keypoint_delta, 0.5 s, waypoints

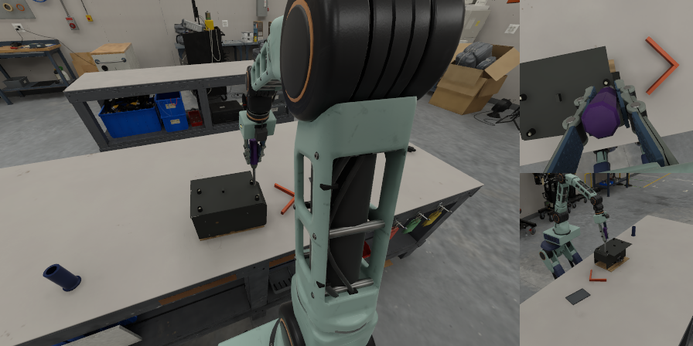R -22 404 564, -9 97 24, 95 1 32, 27. Base. Camera 691, 0 65 76, 100 0 0

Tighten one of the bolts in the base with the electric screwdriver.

R500500499526500509475500491
